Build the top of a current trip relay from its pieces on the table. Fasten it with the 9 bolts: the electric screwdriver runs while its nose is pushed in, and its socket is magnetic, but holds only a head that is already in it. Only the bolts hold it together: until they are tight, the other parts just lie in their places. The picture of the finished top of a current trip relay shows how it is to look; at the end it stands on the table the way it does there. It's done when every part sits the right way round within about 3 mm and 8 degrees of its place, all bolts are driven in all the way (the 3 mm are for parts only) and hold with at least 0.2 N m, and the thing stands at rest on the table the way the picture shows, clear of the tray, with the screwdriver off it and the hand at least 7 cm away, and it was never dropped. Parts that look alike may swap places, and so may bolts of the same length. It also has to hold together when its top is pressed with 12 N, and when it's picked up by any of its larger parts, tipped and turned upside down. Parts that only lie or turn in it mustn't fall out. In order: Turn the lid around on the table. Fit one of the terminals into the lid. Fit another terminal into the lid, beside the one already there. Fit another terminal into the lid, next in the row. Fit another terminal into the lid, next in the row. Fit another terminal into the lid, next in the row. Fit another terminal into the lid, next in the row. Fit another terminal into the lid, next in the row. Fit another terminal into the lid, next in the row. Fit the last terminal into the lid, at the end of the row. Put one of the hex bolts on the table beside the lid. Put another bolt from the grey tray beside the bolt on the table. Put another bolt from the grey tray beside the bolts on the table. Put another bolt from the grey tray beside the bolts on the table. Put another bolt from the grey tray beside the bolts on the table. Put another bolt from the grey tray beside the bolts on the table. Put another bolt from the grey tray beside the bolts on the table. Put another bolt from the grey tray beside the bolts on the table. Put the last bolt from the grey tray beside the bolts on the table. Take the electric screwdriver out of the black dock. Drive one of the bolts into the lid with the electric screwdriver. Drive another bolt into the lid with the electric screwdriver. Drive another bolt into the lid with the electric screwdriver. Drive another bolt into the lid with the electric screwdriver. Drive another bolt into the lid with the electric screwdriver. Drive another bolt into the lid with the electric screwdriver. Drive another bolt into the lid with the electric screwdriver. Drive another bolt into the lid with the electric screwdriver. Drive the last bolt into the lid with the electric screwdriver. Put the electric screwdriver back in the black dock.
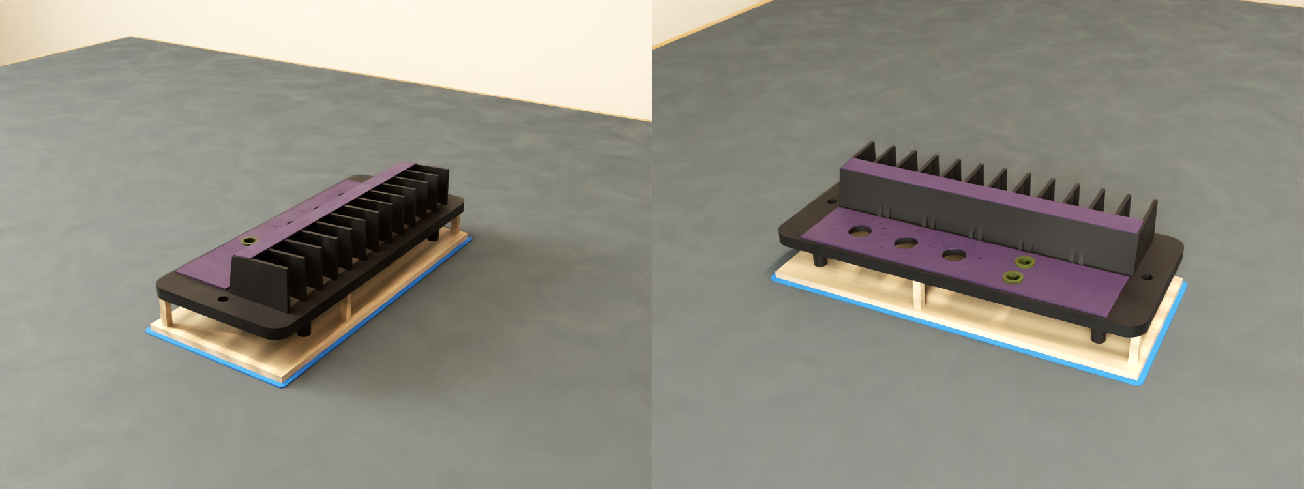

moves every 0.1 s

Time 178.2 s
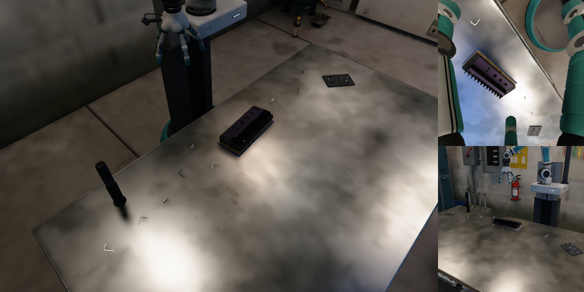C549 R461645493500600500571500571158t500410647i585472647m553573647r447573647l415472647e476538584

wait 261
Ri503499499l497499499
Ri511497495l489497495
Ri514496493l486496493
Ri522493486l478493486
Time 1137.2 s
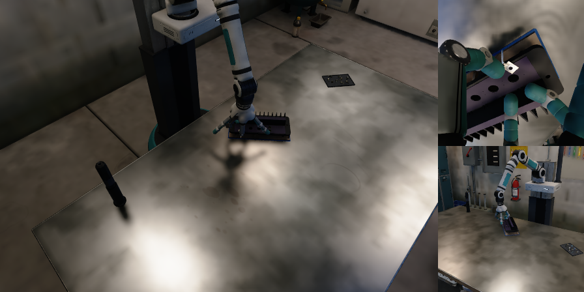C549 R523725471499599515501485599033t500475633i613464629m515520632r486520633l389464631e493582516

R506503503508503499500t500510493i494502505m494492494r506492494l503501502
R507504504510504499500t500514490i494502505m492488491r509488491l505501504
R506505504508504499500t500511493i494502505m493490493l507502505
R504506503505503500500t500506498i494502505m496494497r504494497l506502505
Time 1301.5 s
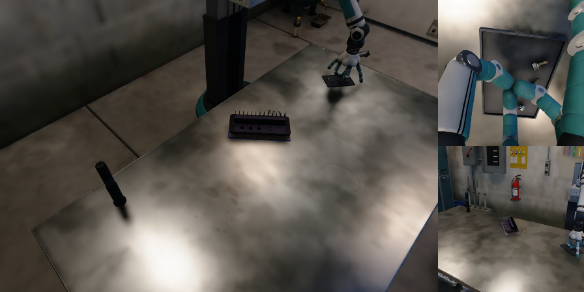C549 R664736575499600500435500424006t500490630i592470644m507506630r491510633l409470644e605602619

R497499499500499500500t500501500i500500499m498500499
R491499496500498500500m498501500
R500499500500500500500
Ri500500501
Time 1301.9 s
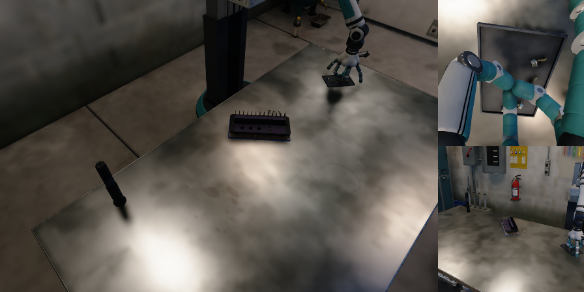C549 R664736575499600500435500424004t500491630i592470644m506505629r491510633l409470644e605602619

R502499503500501500500i500500501
hold
Ri500500499
R499499500i501500499
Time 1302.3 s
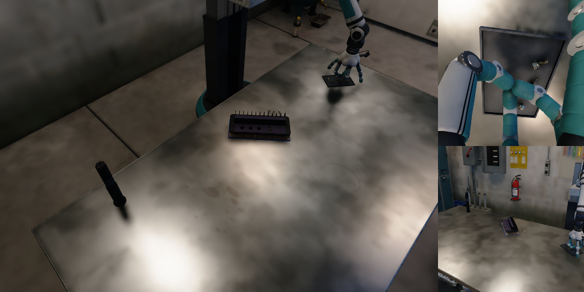C549 R664736575499600500435500424004t500491630i591470645m506505629r491510633l409470644e605602619

Ri501500499
Ri499500500
Ri499500500
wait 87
R498499501i501500500l499500500
R497498503t500499501i508497496m499502502r503498498l492497496
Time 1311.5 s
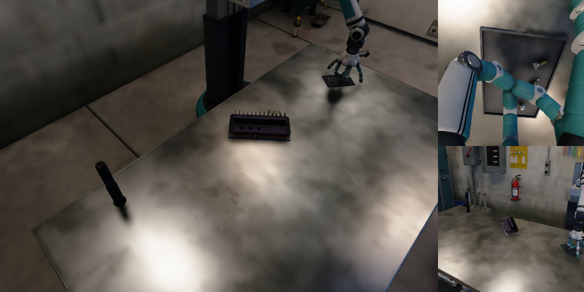C549 R663736575499600500435500424004t500491630i592470644m506505629r491510633l408470644e605602619

R495496507t500495502i517495489m501505503r501501499l487496492
R493493512t500493503i516495489m503507503r499503500l483494488
R491492516t500494502i512496491m503508503r499503499l485495489
R490490517500500499500i508497494m503506502
